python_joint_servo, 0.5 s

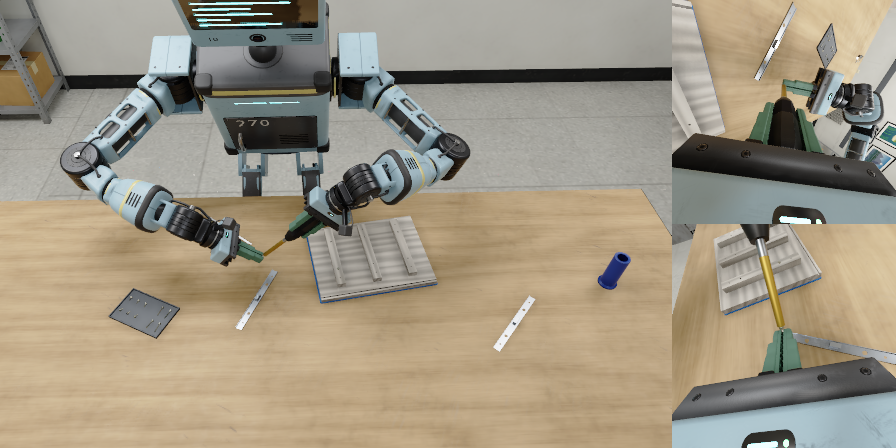R joints 102 42 -90 104 -74 39 -43, 487 -32 836, 1 77 -63, 100 -1 0, 2. L joints 95 44 -61 109 100 -67 57, 489 81 937, -1 -71 -71, -1 -71 71, 29. Torso joints 371. Base. Camera 1349 127 1871, -68 3 -73, 5 100 0
right.servo_j([1.772, 0.730, -1.564, 1.823, -1.292, 0.680, -0.749])
right.gripper.move(0.002)
left.servo_j([1.654, 0.775, -1.061, 1.908, 1.749, -1.176, 0.991])
left.gripper.move(0.029)
torso.move(0.371)
base.move(0.000, 0.000, 0.000)

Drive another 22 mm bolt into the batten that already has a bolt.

right.servo_j([1.782, 0.715, -1.572, 1.821, -1.309, 0.681, -0.724])
right.gripper.move(0.000)
left.servo_j([1.654, 0.776, -1.061, 1.909, 1.749, -1.174, 0.992])
left.gripper.move(0.000)
